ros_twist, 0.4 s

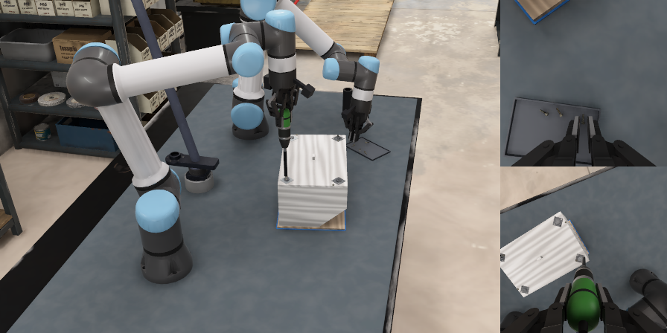R 355 -154 382, 0 0 -100, -34 -94 0, 35. L 484 372 52, -14 -15 -98, -88 48 5, 11. Camera 736 -1582 1143, -28 80 -53, 95 29 -6

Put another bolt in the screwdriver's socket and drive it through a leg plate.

right_twist: {linear: {x: 0.000, y: 0.000, z: -0.008}, angular: {x: 0.00, y: 0.00, z: 0.00}}
right_gripper: {position: 0.025}
left_twist: {linear: {x: 0.000, y: 0.000, z: 0.000}, angular: {x: 0.00, y: 0.00, z: 0.00}}
left_gripper: {position: 0.011}
